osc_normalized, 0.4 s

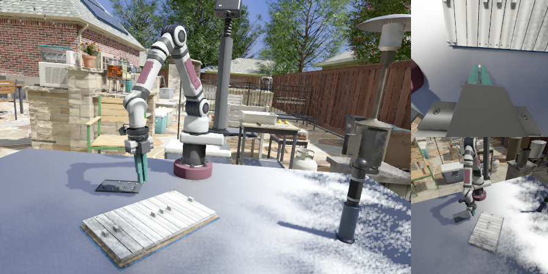R 279 -148 70, -6 10 -99, 72 -69 -11, 6. Camera 1064 57 396, -98 -1 -21, -3 100 7

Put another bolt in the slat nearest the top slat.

[0.120, 0.193, -0.099, 0.263, -0.230, 0.003, 1.00]
